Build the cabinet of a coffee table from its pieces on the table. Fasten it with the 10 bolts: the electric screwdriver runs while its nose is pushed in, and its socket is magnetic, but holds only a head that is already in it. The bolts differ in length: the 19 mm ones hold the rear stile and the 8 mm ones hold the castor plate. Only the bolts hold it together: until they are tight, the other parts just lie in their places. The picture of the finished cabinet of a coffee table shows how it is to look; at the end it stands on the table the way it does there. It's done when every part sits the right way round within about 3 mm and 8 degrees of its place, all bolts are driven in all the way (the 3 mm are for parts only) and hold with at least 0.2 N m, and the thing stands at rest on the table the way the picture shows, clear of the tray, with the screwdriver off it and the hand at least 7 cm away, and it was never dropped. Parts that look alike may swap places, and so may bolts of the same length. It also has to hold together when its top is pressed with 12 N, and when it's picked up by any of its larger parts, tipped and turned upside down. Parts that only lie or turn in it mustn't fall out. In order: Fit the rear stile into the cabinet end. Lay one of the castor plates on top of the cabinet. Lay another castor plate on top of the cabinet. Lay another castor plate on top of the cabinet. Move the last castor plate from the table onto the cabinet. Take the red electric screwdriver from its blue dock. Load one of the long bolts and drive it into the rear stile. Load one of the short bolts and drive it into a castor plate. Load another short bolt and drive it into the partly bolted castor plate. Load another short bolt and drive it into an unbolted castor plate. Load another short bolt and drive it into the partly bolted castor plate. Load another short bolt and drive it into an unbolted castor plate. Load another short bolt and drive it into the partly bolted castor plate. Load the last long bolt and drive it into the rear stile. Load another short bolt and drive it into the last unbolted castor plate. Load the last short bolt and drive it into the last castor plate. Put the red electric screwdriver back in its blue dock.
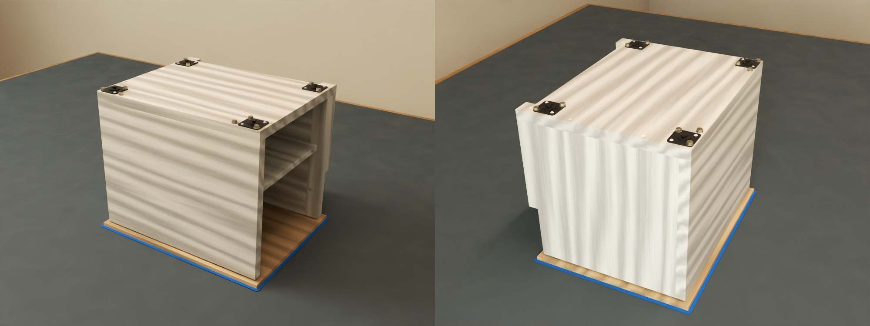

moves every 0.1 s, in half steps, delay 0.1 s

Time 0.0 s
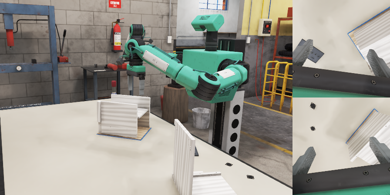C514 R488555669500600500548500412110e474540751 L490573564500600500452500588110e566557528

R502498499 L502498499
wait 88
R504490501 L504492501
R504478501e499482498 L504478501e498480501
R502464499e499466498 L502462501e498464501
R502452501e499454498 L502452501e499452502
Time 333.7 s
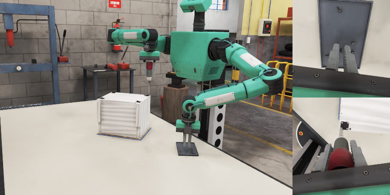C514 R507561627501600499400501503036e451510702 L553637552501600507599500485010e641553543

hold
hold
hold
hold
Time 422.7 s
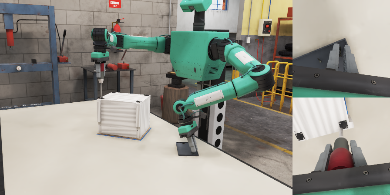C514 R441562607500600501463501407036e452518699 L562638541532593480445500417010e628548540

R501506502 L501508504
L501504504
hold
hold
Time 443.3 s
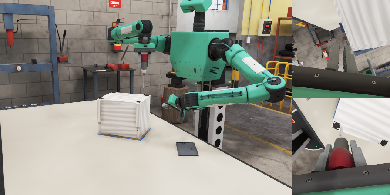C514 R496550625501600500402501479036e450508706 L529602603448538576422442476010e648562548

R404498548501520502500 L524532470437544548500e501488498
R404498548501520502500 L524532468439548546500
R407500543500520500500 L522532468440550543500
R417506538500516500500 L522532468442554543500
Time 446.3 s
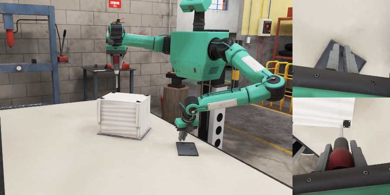C514 R459555641501600500400501505036e445514733 L549636573486593535594501535010e647561547

hold
hold
hold
hold
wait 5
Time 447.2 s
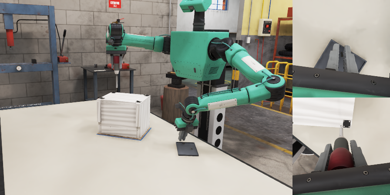C514 R459555641501600500400501505036e445514733 L549636573486593534594501535010e647561547

hold
hold
hold
hold
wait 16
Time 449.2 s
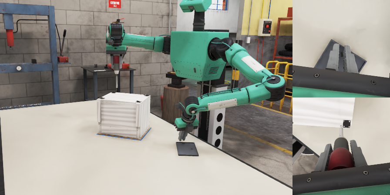C514 R459555641501600500400501505036e445514733 L549636573486593534594501535010e647561547

hold
hold
hold
hold
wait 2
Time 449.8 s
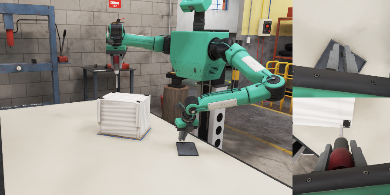C514 R459555641501600500400501505036e445514733 L549636573486593534594501535010e647561547

hold
hold
hold
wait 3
R502500501
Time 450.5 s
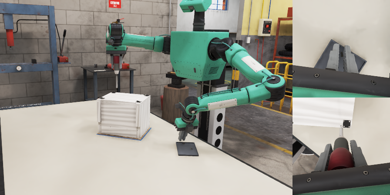C514 R459555641501600500400501505036e445514733 L549636573486593534594501535010e647561547

R502504499
R501508502
R501508502
R501508504
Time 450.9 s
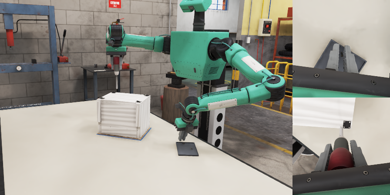C514 R459557641501600500400501505036e445515733 L549636573486593535594501535010e647561547

R503506503
R503504503
hold
hold
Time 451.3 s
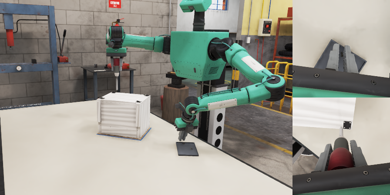C514 R459559641501600500400501505036e444516733 L549636573486593534594501535010e647561547

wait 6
R501500504
R501506504e500498500
R501510502
R501508502
R502504501
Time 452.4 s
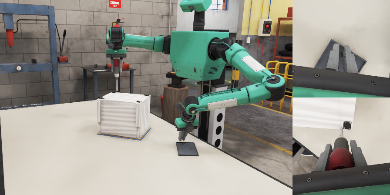C514 R459560641501600500400501505036e444516733 L549636573486593534594501535010e647561547

R503500503
hold
hold
hold
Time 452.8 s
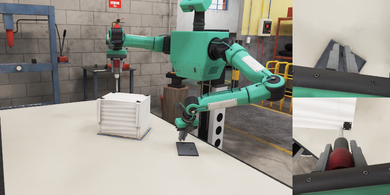C514 R459561641501600500400501505036e444516733 L549636573486593534594501535010e647561547

hold
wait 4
R501504504
R501508504
hold
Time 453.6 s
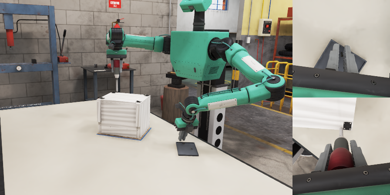C514 R459561641501600500400501505036e444516733 L549636573486593534594501535010e647561547

hold
hold
hold
hold
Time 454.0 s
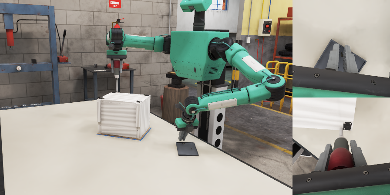C514 R459561641500600500400501505036e444516733 L549636573486593535594501535010e647561547

L502502501
R501506504 L504506501500498500500
L506510498500496500500
L504512499
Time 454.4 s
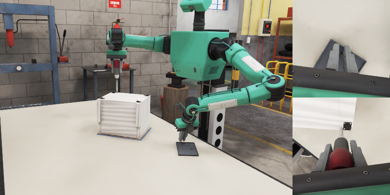C514 R459562641501600499400501505036e444517733 L550637572486593534593501536010e647561548

L502510501500498500500
R501506504 L501506502
L501504502
hold
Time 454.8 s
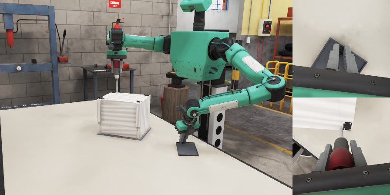C514 R459562641501600499400501505036e444517733 L550640572485593534593501537010e647561548

L501498502
L501498502500500500503
R501506504 L501498502500500500503
L501498502500500500495
